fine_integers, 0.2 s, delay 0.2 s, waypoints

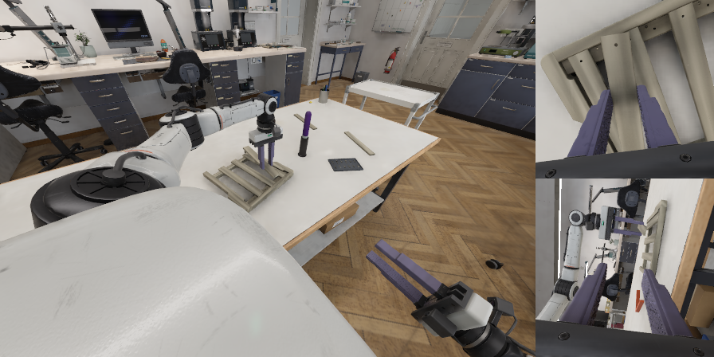R 450 82 899, 0 100 1, 0 1 -100, 46. L 471 585 841, 0 0 -100, -100 2 0, 33. Base. Head 55 42. Camera 118 69 1319, 43 61 -67, 82 -57 0
45012,8225,89907,-15658,-43,-16,4604,47078,58506,84055,21984,-22426,-14,3276,0,0,0,9611,7326

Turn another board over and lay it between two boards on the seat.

45010,8223,89911,-15710,0,20,4604,47295,59498,83625,24366,-19901,-35,2682,-40,0,1,9604,7326
